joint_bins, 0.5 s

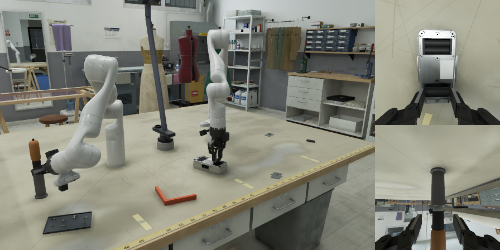R joints -25 58 11 84 35 89 33, 259 -690 135, -88 -23 -42, 26 -97 0, 59. L joints 41 38 2 97 -1 46 -57, 426 28 82, -1 2 -100, -30 95 3, 47. Camera 1424 -866 599, -78 56 -27, 58 81 0

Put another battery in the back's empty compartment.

128 128 128 128 128 128 128 175 134 135 132 120 132 137 123 115
